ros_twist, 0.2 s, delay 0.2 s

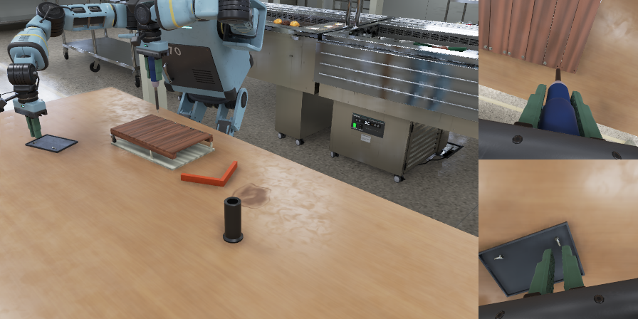R 626 -285 37, 0 0 -100, -12 -99 0, 12. L 368 45 212, 0 0 -100, -22 -98 0, 34. Base. Camera 1590 935 619, -81 -38 -44, -42 91 0

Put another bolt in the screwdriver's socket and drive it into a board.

right_twist: {linear: {x: 0.004, y: -0.004, z: -0.024}, angular: {x: 0.00, y: 0.00, z: 0.00}}
right_gripper: {position: 0.012}
left_twist: {linear: {x: 0.003, y: 0.003, z: -0.027}, angular: {x: 0.00, y: 0.00, z: 0.00}}
left_gripper: {position: 0.020}
cmd_vel: {linear: {x: 0.000, y: 0.000}, angular: {z: 0.00}}
